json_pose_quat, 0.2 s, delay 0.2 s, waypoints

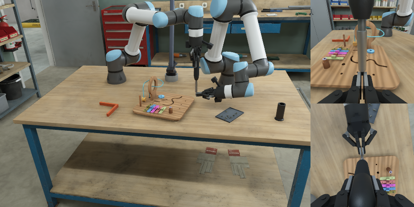R 440 212 293, -1 1 -100, 96 -29 -1, 30. L 444 241 99, -17 -96 -22, -98 18 0, 2. Camera 1915 318 796, -87 -21 -46, -21 98 -5
{"right": {"position": [0.440, 0.212, 0.293], "rotation": [0.007, -0.802, -0.597, -0.001], "gripper": 0.030}, "left": {"position": [0.444, 0.241, 0.099], "rotation": [0.481, 0.501, -0.598, 0.401], "gripper": 0.002}}

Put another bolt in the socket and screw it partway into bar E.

{"right": {"position": [0.441, 0.212, 0.292], "rotation": [0.005, -0.786, -0.619, -0.003], "gripper": 0.021}, "left": {"rotation": [0.481, 0.500, -0.598, 0.401], "gripper": 0.000}}
